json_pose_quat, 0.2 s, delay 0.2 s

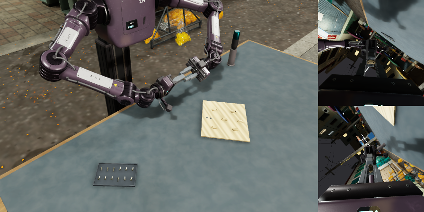R 444 -11 157, 0 100 0, -50 0 -87, 14. L 445 9 158, 0 -100 0, 87 0 -49, 26. Base. Camera 1074 -717 772, -57 52 -64, 68 74 -1
{"right": {"position": [0.444, -0.011, 0.157], "rotation": [0.684, -0.682, 0.181, 0.183], "gripper": 0.014}, "left": {"position": [0.445, 0.009, 0.158], "rotation": [0.356, 0.359, 0.610, -0.610], "gripper": 0.026}, "base": [0.000, 0.000, 0.000]}

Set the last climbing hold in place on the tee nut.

{"right": {"position": [0.445, -0.012, 0.156], "rotation": [0.683, -0.683, 0.181, 0.182], "gripper": 0.027}, "left": {"position": [0.445, 0.010, 0.159], "rotation": [0.357, 0.359, 0.610, -0.610], "gripper": 0.023}}
